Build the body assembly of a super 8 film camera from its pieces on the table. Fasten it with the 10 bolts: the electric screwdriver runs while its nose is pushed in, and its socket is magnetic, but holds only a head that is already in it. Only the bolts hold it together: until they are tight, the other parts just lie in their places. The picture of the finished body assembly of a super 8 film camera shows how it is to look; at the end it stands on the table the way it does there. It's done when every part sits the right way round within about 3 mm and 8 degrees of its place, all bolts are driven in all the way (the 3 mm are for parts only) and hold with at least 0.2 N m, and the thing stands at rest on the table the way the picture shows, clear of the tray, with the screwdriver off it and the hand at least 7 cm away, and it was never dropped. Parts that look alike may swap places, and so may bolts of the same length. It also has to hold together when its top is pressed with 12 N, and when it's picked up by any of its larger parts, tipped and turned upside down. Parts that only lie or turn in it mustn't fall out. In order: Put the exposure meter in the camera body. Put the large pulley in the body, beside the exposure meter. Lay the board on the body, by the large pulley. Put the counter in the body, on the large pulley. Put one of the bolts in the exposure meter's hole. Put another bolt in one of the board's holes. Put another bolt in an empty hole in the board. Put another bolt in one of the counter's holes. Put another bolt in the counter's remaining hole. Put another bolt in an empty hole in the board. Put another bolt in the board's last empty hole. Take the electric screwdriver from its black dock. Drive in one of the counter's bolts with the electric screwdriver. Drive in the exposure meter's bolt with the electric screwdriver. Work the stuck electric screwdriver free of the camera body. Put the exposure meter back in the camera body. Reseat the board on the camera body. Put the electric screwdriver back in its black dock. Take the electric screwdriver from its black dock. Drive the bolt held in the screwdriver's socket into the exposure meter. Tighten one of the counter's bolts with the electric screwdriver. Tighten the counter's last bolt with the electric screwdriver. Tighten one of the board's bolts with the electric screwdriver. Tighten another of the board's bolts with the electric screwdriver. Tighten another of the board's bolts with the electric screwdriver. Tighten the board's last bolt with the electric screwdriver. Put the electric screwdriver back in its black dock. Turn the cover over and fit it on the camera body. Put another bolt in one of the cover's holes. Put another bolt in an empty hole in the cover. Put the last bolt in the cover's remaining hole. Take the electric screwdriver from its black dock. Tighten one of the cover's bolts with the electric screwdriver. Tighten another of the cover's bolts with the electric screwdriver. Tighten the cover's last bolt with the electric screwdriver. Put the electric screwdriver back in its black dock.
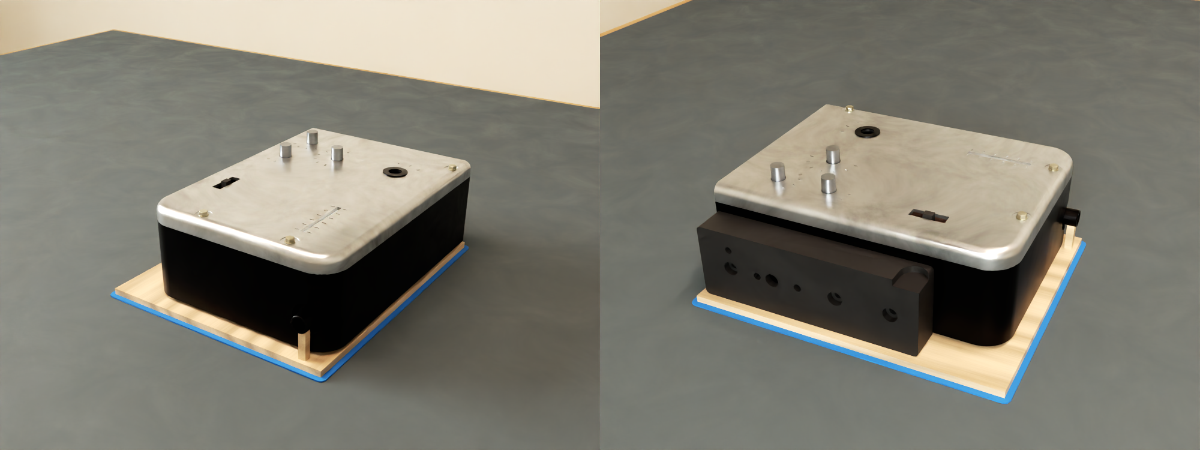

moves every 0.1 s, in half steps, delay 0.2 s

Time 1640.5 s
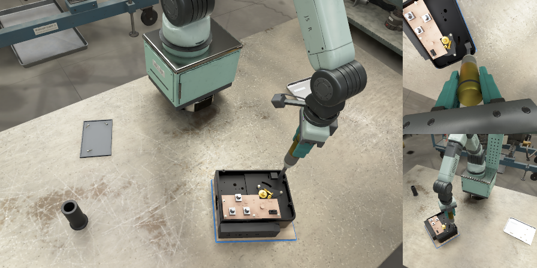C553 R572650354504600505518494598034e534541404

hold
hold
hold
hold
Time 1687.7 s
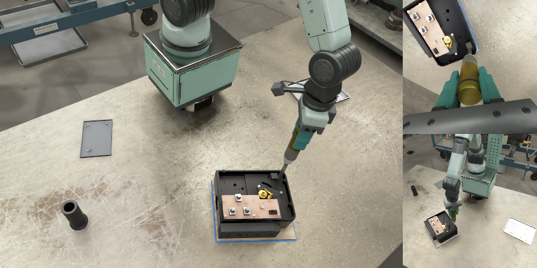C553 R572650358502600493518507598033e535537412

hold
hold
hold
hold
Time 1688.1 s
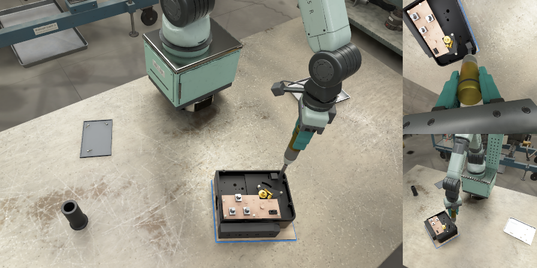C553 R572650358502600493518507598033e535537412

R499502498
R499500498
hold
hold
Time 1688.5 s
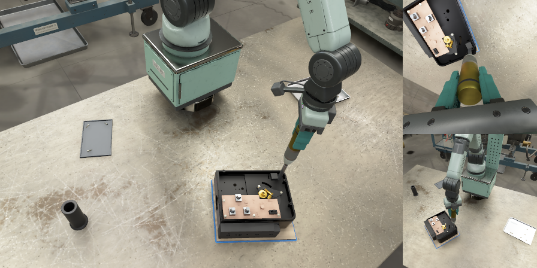C553 R572650358502600493518507598033e535537412

hold
hold
R500504500
R500500500
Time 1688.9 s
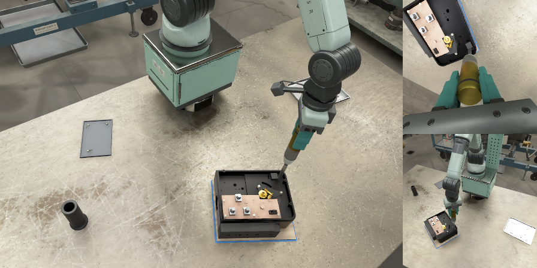C553 R572650358502600493518506598033e534537412

hold
hold
hold
R500504500
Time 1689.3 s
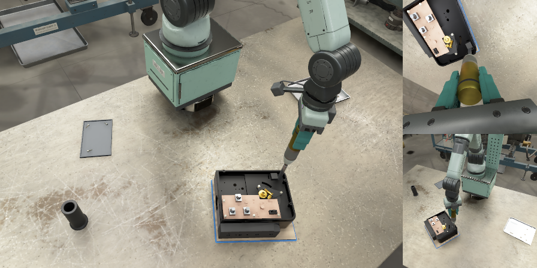C553 R572649358502600493518507598033e534537412

R499502498
hold
hold
hold
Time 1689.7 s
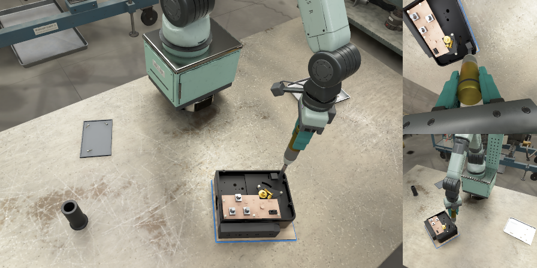C553 R572649358502600493518507598033e534537412

hold
hold
hold
hold
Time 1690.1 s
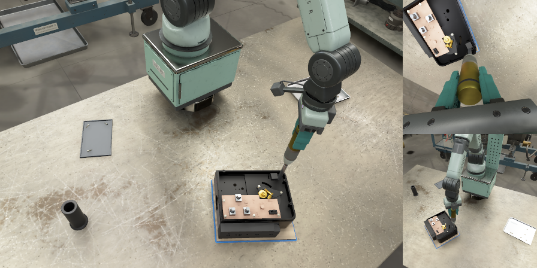C553 R572650358502600493518507598033e534537412

hold
hold
R500500500
hold
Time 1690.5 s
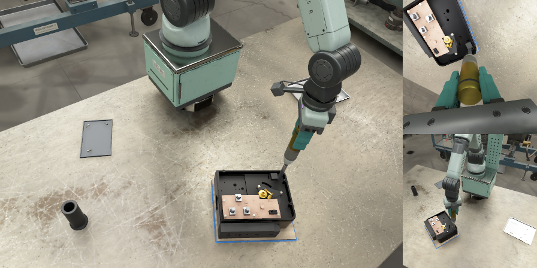C553 R572649358502600493518507598033e534537412

hold
hold
hold
hold
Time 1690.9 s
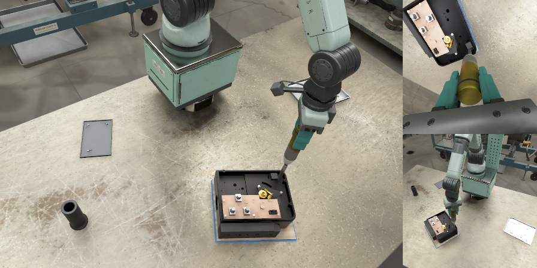C553 R572649358502600493518507598033e534537412

hold
hold
hold
hold
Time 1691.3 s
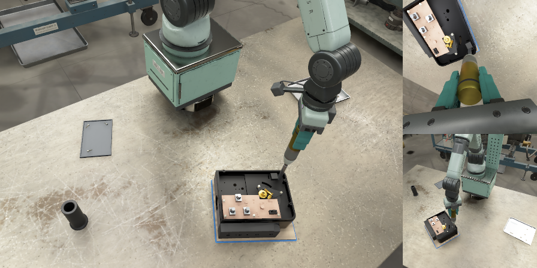C553 R572649358502600493518507598033e534537412

hold
hold
hold
hold
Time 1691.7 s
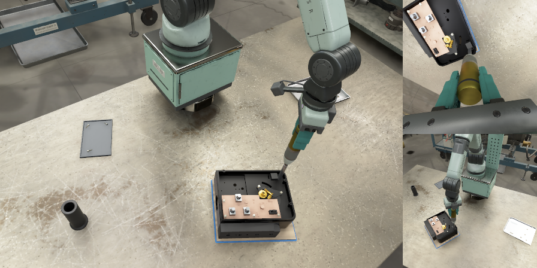C553 R572649358502600493518507598033e534537412

hold
hold
hold
hold
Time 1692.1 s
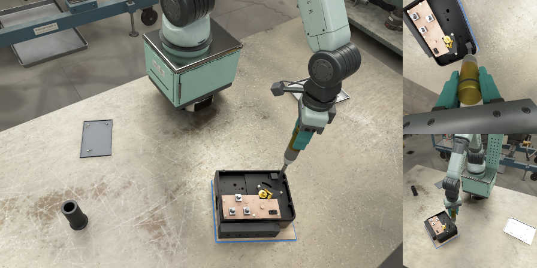C553 R572649358502600493518507598033e534537412

hold
hold
hold
hold
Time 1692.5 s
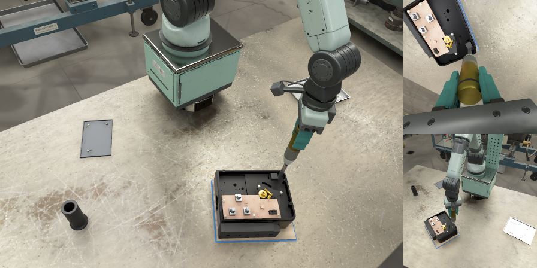C553 R572649358502600493518507598033e534537412

hold
hold
hold
hold
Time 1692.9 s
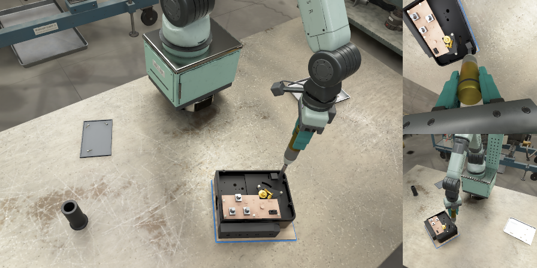C553 R572649358502600493518507598033e534537412

hold
hold
hold
hold
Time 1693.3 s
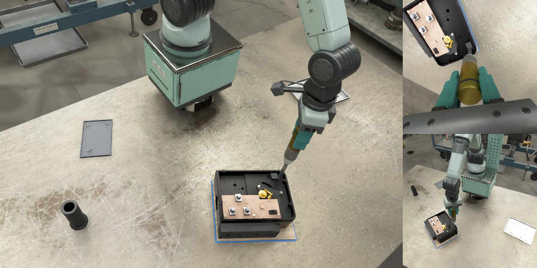C553 R572649358502600493518507598033e534537412

hold
hold
hold
hold
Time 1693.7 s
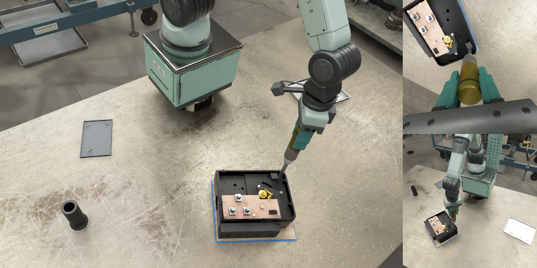C553 R572649358502600493518507598033e534537412

R499502498498502501500
R499502498497514499500
R499502498499526498500
R499500498499532498500
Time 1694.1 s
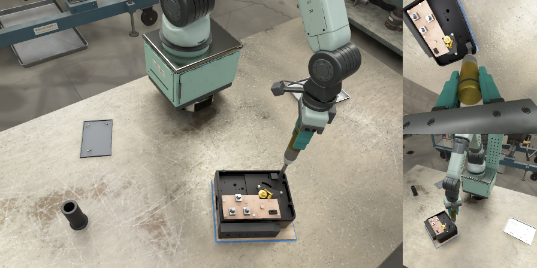C553 R572650359502600493519507598033e535537412

R499502498497534499500
R500502500497536499500
R499502498497534499500
R497502499497534499500
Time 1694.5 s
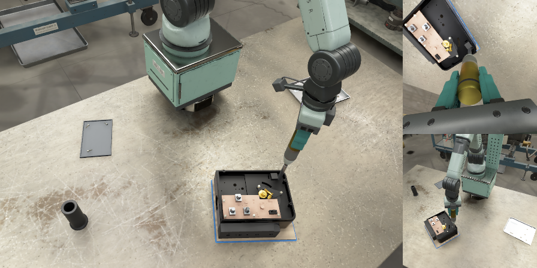C553 R572649358502600493539506592033e536537413

R497502499497534499500
R497502499497534499500
R499502498497534499500
R497502499497534499500
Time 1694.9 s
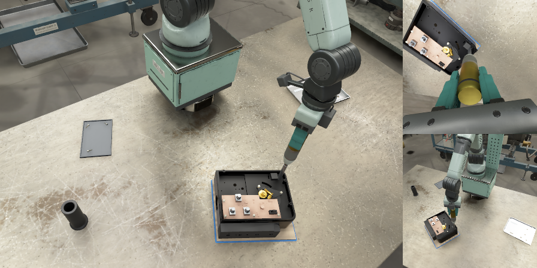C553 R572649358502600492560505579033e537537414

R497502499497534499500
R497502499498536501500
R499502498498534501500
R497502499498534501500
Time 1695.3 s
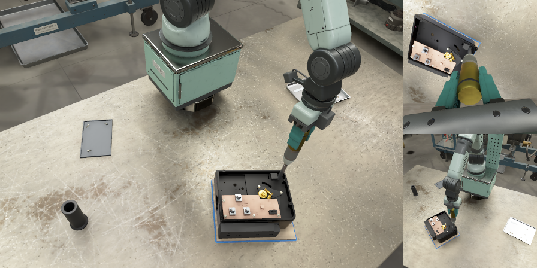C553 R572649358502600491579504562033e539537416

R497502499498534501500
R497502499498534501500
R497502499498530501500e520506513
R498502501498518501500
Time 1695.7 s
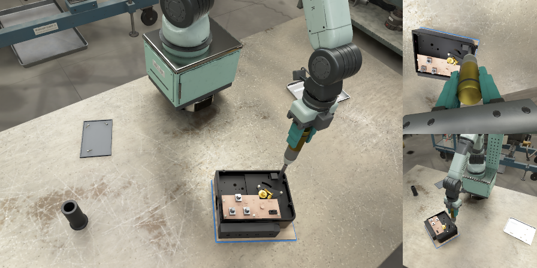C553 R572649358501600491592502540033e541538417

hold
hold
R497502499499500503500
hold
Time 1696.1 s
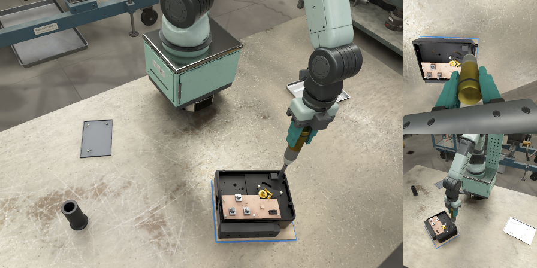C553 R572649358501600491597501526033e543538419

hold
hold
hold
hold
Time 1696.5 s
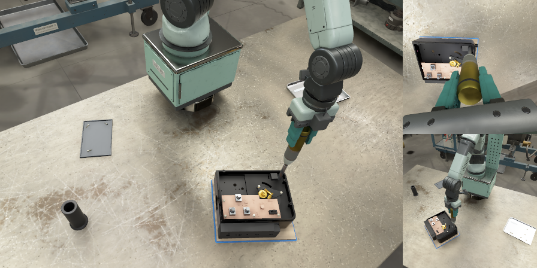C553 R572649358501600492597501526033e543538418

hold
hold
hold
hold
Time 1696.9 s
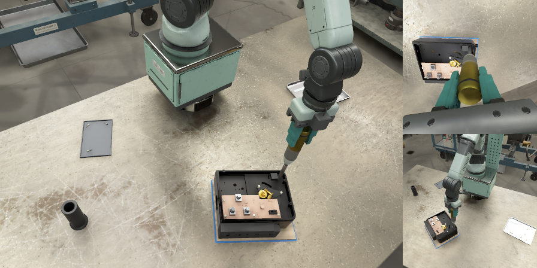C553 R572649358501600491597501526033e543538418

hold
hold
hold
hold
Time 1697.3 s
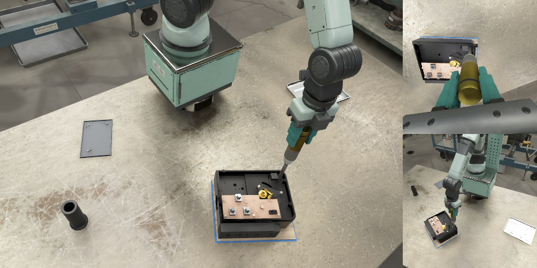C553 R572649358501600491597501526033e543538419

hold
hold
hold
R499500498
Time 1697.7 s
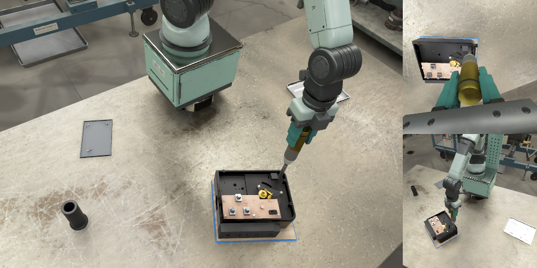C553 R572649358501600491597501526033e543538419

R499500498502500503500
R499500498
hold
hold
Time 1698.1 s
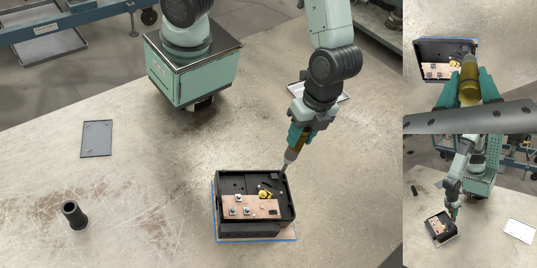C553 R572649358501600492597501526033e543539418

hold
hold
hold
hold
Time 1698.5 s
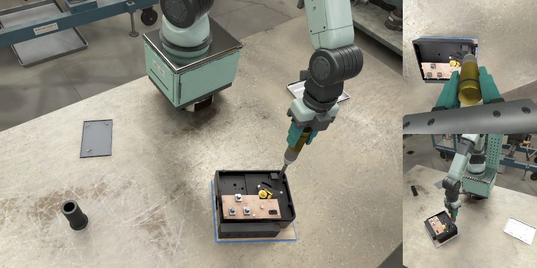C553 R572649357501600492597501526033e543539418

hold
hold
hold
hold
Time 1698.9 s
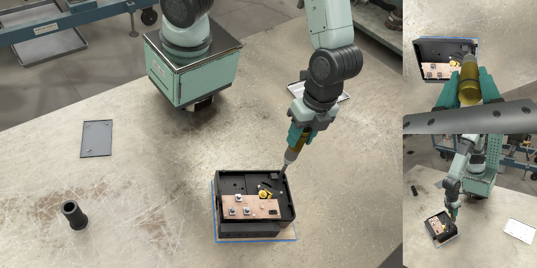C553 R572649357501600492597501526033e543539418

hold
R500500500501500502500
hold
hold
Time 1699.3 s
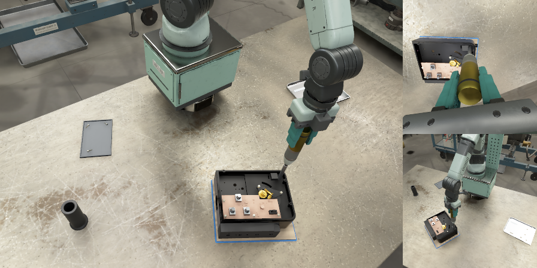C553 R572649357501600492597501526033e543539418

R498500501500500500500
hold
hold
hold
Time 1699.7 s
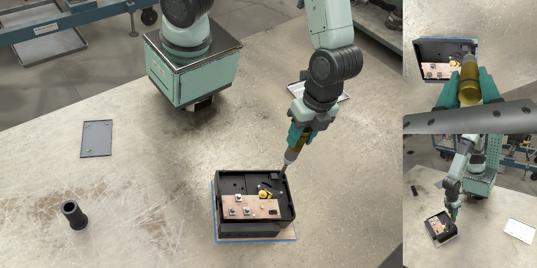C553 R572649358501600492597501526033e543538418

R500500500
hold
hold
hold
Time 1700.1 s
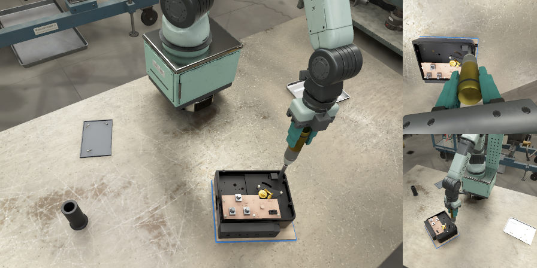C553 R572649357501600492597501526033e543538418

hold
hold
hold
hold
